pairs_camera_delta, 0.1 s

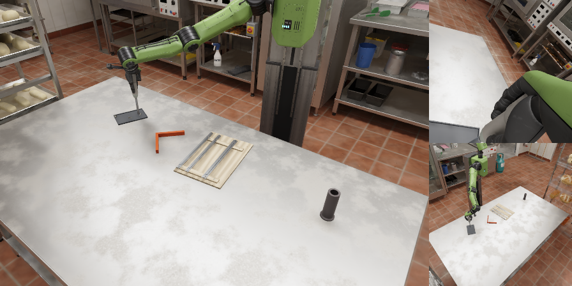R -386 -265 1537, 2 79 61, -10 -60 79, 21, tips 16 21 124, 24 57 125, 6 58 125, -11 43 56. Base. Camera 845, 0 -81 -59

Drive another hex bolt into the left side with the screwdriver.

position x=+2 y=-1 z=+0 rotation rx=+0.0 ry=+0.8 rz=+0.6 grip=-15 thumb thumb_x=+0 thumb_y=+18 thumb_z=-4 index index_x=-1 index_y=-8 index_z=-3 middle middle_x=+0 middle_y=-10 middle_z=-5 ring ring_x=+1 ring_y=+0 ring_z=-1 | base forward=+0 left=+0 turn_left=+0.0
